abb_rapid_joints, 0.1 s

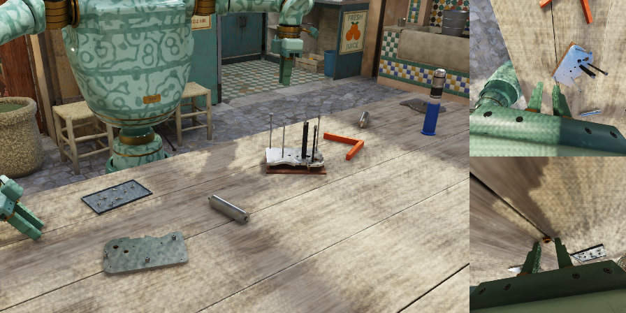R joints 76 64 -105 60 -54 63 -119, 496 -446 19, 19 54 -82, -94 33 0, 28. L joints 92 62 -81 113 127 -111 156, 449 284 223, 1 -7 -100, 93 -36 3, 19. Torso joints 305. Base. Camera 1382 -554 553, -74 53 -42, 58 82 0
T_ROB_R: MoveAbsJ [76.0,63.5,-105.1,60.1,-53.9,62.9,-118.9], vmax, fine, tool0;
T_ROB_R: g_MoveTo 27.8;
T_ROB_L: MoveAbsJ [92.2,61.9,-81.0,113.3,126.9,-111.0,155.9], vmax, fine, tool0;
T_ROB_L: g_MoveTo 19.2;
Set_torso [304.6];
Set_base [0.0,0.0,0.0];

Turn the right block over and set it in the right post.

T_ROB_R: MoveAbsJ [75.4,63.2,-105.0,59.8,-53.6,62.6,-119.1], vmax, fine, tool0;
Set_base [-0.1,-0.1,0.0];
